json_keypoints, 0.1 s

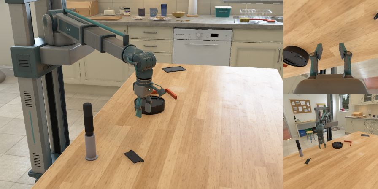R 625 -424 102, -5 6 -100, -40 -92 -4, 51. Base. Camera 954 -1681 674, -24 90 -36, 97 25 -2
{"arm": {"points": [631.1, -431.4, 221.2, 638.7, -391.1, 103.0, 610.5, -456.1, 100.3]}, "base": [0.0, 0.0, 0.000]}

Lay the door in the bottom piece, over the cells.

{"arm": {"points": [632.8, -507.0, 219.5, 646.7, -472.2, 100.1, 610.3, -532.9, 99.1]}}
